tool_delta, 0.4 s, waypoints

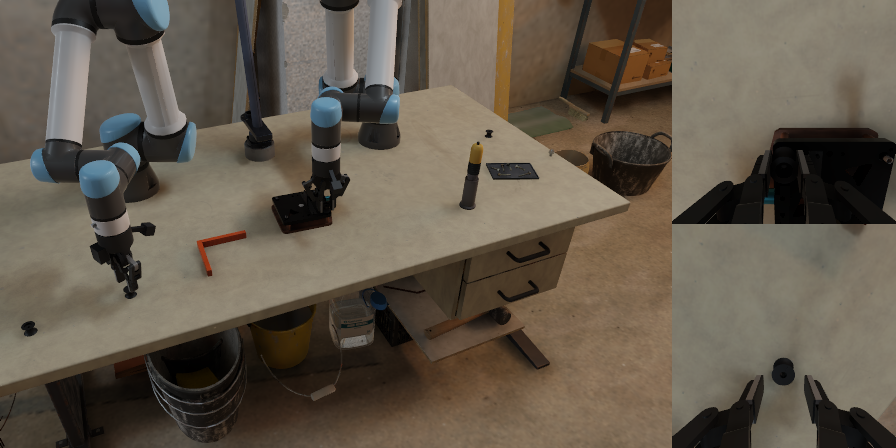R -483 900 1023, 0 100 0, 76 0 -65, 44. L -18 889 1331, 0 100 1, -94 0 -33, 26. Camera 1715, 1 59 81, 100 -1 0

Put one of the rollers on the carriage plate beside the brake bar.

R500500500500500499500 L498501504500499501474
